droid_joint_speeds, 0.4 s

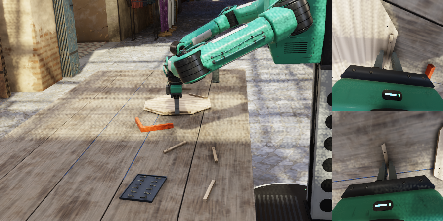R joints 70 58 -94 95 -103 70 39, 565 -372 14, 0 0 -100, -1 100 0, 8. L joints 68 25 -93 99 68 -82 83, 523 51 22, 0 1 -100, -13 99 1, 24. Torso joints 634. Base. Camera 268 1773 589, 17 -94 -31, -99 -16 -5

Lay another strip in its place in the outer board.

[0.09, -0.03, 0.07, 0.07, 0.05, 0.16, 0.25, 1.00, 0.06, 0.13, 0.08, 0.20, 0.06, -0.11, 0.18, 0.78, 0.001, 0.000, 0.000, 0.000]
